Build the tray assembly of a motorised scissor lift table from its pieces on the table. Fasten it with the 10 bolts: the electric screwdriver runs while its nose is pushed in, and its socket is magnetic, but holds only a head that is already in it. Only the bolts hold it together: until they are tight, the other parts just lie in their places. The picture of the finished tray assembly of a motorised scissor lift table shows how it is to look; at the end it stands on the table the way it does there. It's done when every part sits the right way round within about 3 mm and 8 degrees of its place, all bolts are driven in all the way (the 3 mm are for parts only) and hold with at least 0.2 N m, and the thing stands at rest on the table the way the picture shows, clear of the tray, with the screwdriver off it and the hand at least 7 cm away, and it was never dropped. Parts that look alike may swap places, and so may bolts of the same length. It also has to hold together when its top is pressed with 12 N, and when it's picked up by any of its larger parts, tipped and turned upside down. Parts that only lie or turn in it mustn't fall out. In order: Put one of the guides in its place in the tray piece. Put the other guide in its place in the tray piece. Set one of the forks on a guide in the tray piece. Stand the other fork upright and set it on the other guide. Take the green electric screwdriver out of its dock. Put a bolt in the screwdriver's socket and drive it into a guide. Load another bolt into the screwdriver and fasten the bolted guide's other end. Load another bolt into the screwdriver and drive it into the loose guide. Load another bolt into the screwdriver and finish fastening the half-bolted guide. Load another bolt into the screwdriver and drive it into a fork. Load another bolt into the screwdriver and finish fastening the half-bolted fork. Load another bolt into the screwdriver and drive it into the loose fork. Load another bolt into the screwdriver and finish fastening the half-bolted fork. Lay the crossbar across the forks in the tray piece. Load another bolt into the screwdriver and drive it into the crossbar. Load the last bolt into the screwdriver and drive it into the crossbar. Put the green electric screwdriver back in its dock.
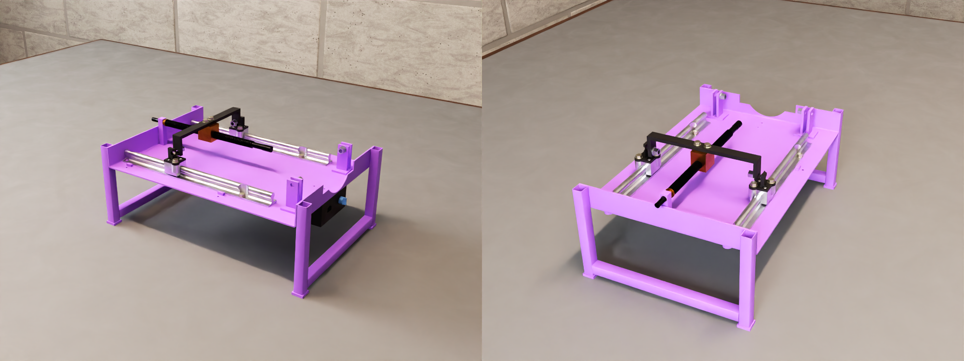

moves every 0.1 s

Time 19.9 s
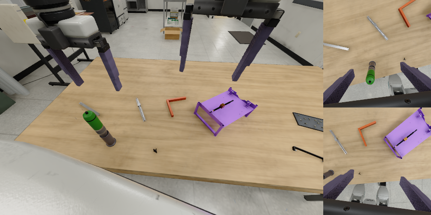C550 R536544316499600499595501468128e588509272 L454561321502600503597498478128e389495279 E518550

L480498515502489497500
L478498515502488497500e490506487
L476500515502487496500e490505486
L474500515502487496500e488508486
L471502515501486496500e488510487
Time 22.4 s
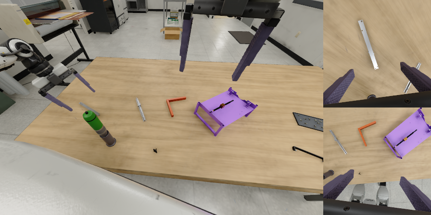C550 R536544316499600499595500468128e588508272 L404608351529596503566478572128e374537275 E518550

Re499502500 L494516508498498505500e506501513
L493513508499498505500
L489508510499497506500e506495513
L487506510498498508500
L489506508499499507500e506495512
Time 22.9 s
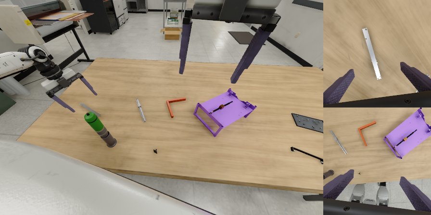C550 R536546316499600499595501468128e589510272 L399618356518598500565488575128e377539282 E518550

Re498503499 L489505506499498506500
L489502507500498505500e504494507
Re497502499 L490501506500499505500
L492498506501499504500e503491505
Re498503499 L492501503500499504500
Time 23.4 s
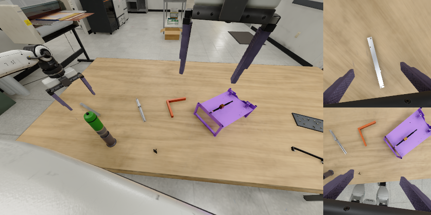C550 R536547316499600499595500468128e589510272 L394619359509600499564495577128e379537285 E518550

L493498504501499503500e503492504
Re498503499 L494500502500500503500
L497498503500500502500e502494503
Re498503499
L500499501e501495501
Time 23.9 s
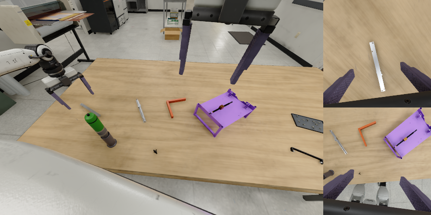C550 R536546316499600499595501468128e589510272 L391619361505600500563497578128e380536287 E518550

Re498503499
Le500496500
Re498502499
L499501501500499500460
L494507502500497500460
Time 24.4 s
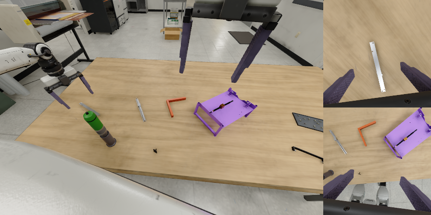C550 R536545316499600499595500468128e588509272 L391618361504600499563498578128e380536287 E518550

L491510506500496500460
L490514505500496500460
L492514505500496500460
L495510503500497500460
L498505501500499500460
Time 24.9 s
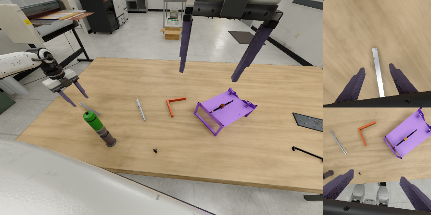C550 R536545316499600499595500468128e588509272 L386624364505600499557498582056e383537290 E518550

L500502500500500500478
hold
hold
hold
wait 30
L500503500
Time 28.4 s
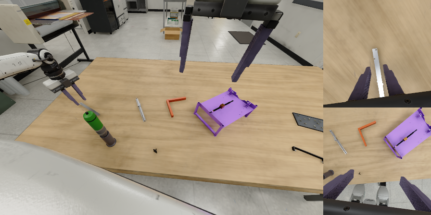C550 R536545316499600499595500468128e588509272 L386624364505600499557498582034e383537290 E518550

L500508500
L501513500
L501516501501499499500
L500515500
L500513500500500500500
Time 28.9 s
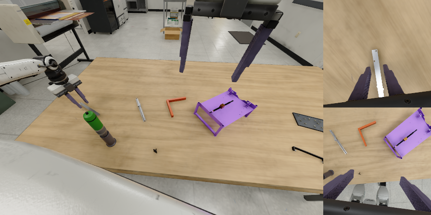C550 R536545316499600499595500468128e588509272 L387632364506600500556497583034e384539291 E518550

L501511500
L501509500
L500506500
L500504500
hold
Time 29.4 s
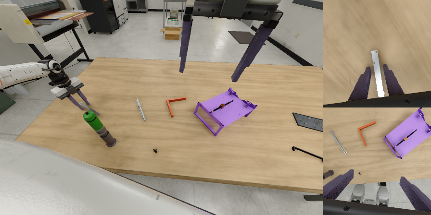C550 R536545316499600499595500468128e588509272 L387636364505600500556497583034e385540292 E518550

hold
L501500500500500500466
hold
hold
hold
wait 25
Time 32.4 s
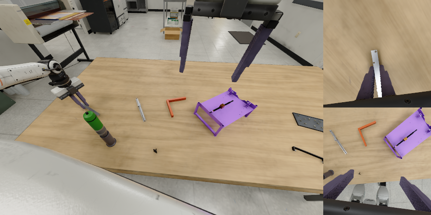C550 R536545316499600499595500468128e588509272 L387636364505600500556497583014e385540292 E518550

L500497500
L500494500
L500488500
L500483500
L505479498500500498500
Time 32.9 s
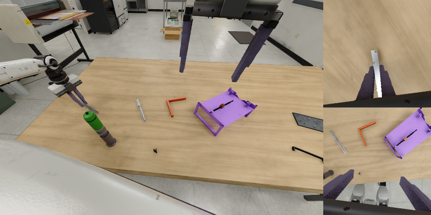C550 R536545316499600499595500468128e588509272 L388630364506600500556497582014e383539291 E518550

L512479496499501496500
L523483494498502493500
L534487491496502490500
L543489490496502487500
L550491490495503484500
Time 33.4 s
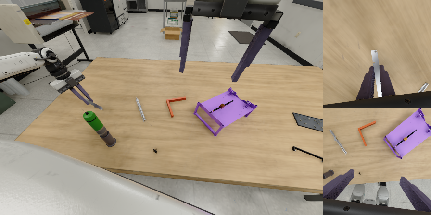C550 R536545316499600499595500468128e588509272 L402622360520598495558492581014e382538289 E518550

R500497500 L552491489495503484500
R500493500e499491497 L552491488496503484500e502499503
R500489500500501501500 L551490488496503483500
R499489501501502503500e503490494 L551489488496503483500
R498495502502505508500e513493491 L550489488496503484500
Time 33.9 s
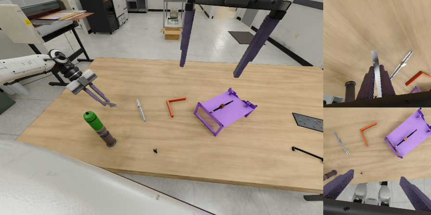C550 R535541316496600500594504466128e588506270 L435616352551585484558480579014e383538290 E518550

R499503502503509512460e524501488 L549489489496503484500
R498513502503512517460 L551489489496503483500
R497522503503513522460 L552489489496502483500
R497526504503514524500 L552488488497502483500e506504507
R497526504502515524460 L551488488497502484500
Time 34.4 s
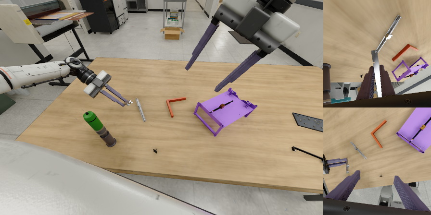C550 R534551318461591511575539446088e607517263 L463609345573564476554467578014e386542294 E518550

R496526504500514525460 L550489489497502484500
R496527505499513526460 L549489490497502483500
R497526504498512526460 L549488489497501483500
R498524503497511526460e522541470 L549488489497501483500e511512510
R498523503496511526469 L548488489498501484500
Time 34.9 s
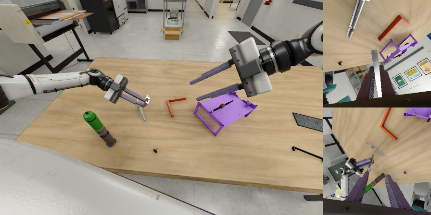C550 R532564320426563523533564431037e624540248 L491601339588537470544456578014e392547299 E518550

R499523503495510527500 L549487490498501484500
R499522502494508527500 L549486490497501483500
R499524503494506527500 L547486489497501483500
R500523504494505527500 L541488491498500486500
R500522503493505526500 L534490493498500488500e519515507
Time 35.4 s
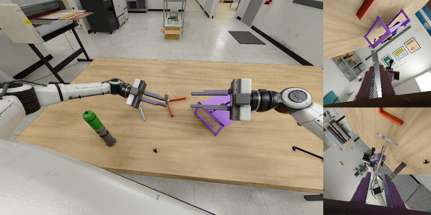C550 R532576321408527529494563422034e625564234 L514594333594511468533449580014e401557304 E518550

R498519503494504523500 L525493495499500491500
R495516504495502519500 L516496496499500494500
R492511504497501513500 L508499498
R490506504498501508500e487519501
R491503503
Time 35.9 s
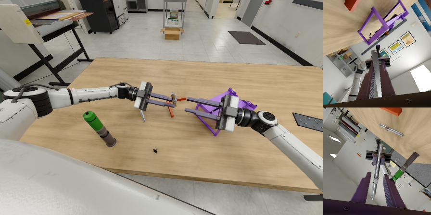C550 R529584324405499532472550418034e617581231 L522592332595501467528448581014e407562306 E518550

R493501502e493507502
R496500501
hold
R500500500
hold
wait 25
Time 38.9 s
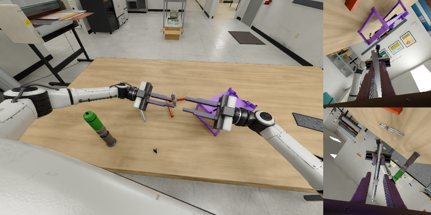C550 R528584324405499532472550418034e615583231 L522592332594501467528448580014e407562306 E518550

R498500501
R495500502
R490500503
R486500505
R483499506
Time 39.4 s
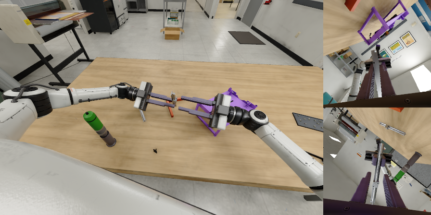C550 R523584326405499532472550418034e613584234 L522592332594501467528448580014e407562306 E518550

R485499505
R489500504
R492500502
R496500501
hold
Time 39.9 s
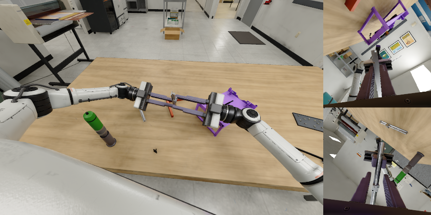C550 R518584327405499532472550418034e611585237 L522592332594501467528448580014e407562306 E518550

hold
R500500500500500501466
hold
hold
hold
hold
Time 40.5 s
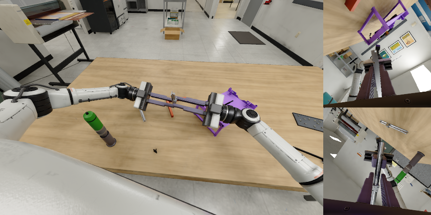C550 R518584327405498532471550418009e610585237 L522592332594501467528448580014e407562306 E518550

hold
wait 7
L500500500500500500520
hold
hold
hold
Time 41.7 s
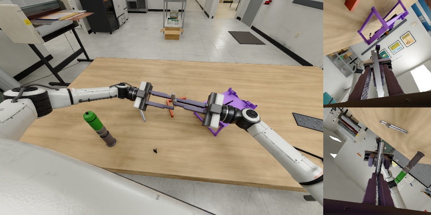C550 R518584327405498532471550418006e610585237 L522592332594501467528448580034e407562306 E518550

L499500500
L497500501
L493500502
L487500504
L484500505
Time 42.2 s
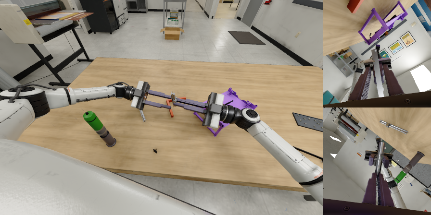C550 R518584327405498532471550418006e610585237 L518592333595501467528448580034e405562305 E518550

L483500506
L484500505
L488500504
L493500502
hold
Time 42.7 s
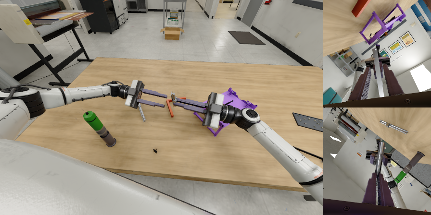C550 R518584327405498532471550418006e610585237 L512592335595501467528448580034e403561304 E518550

hold
L500500500
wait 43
R500499500
R500496500 L498498501
R501491500500500499500 L494495502
R504486501499500498500 L489491503
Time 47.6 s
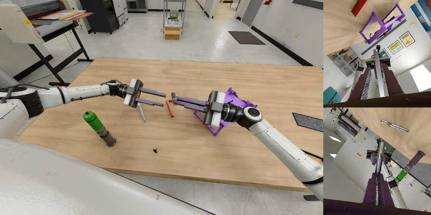C550 R518582327405499532472550418006e611584237 L510591336595501467528448580034e402560304 E518550

R509483501499500495500 L486488504500500502500
R517481502499499490500 L483483503500500507500e485479496
R525482502498499485500 L482478501500500511500
R535486503497499480500 L482474498500499516500
R543492503497499477500 L483471495500499521500
